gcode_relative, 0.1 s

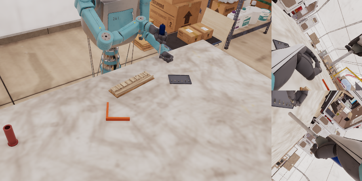R 534 49 300, 90 -43 -5, 43 90 -2, 0, tips 37 63 103, 19 34 73, 5 33 72. L 487 109 128, 29 -93 24, -95 -30 -2, 0, tips 18 -39 106, 19 -52 108, 7 -44 70. Base. Camera 1548 -922 1060, -61 47 -64, 57 82 6

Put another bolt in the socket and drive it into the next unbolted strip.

T1 G91 G1 X0.2 Y-8.7 Z2.9
